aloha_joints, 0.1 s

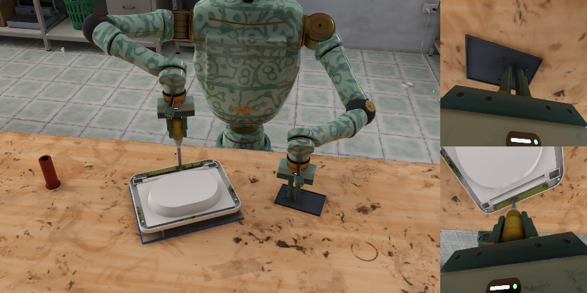R joints 118 44 -114 118 124 -89 81, 433 -186 191, 0 0 -100, 26 -97 0, 33. L joints 54 33 -57 95 94 -119 -103, 491 191 25, 0 0 -100, -21 -98 0, 10. Torso joints 285. Base. Camera 1470 75 937, -79 -10 -60, -12 99 0
[0.945, 0.577, -0.998, 1.658, 1.638, -2.073, -1.801, 0.09, 2.064, 0.771, -1.982, 2.062, 2.162, -1.555, 1.418, 0.30, 0.285, 0.000, 0.000, 0.000]

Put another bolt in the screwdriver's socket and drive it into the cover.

[0.934, 0.570, -0.998, 1.646, 1.616, -2.056, -1.822, 0.09, 2.066, 0.769, -1.984, 2.061, 2.166, -1.559, 1.421, 0.00, 0.286, 0.000, 0.000, 0.000]
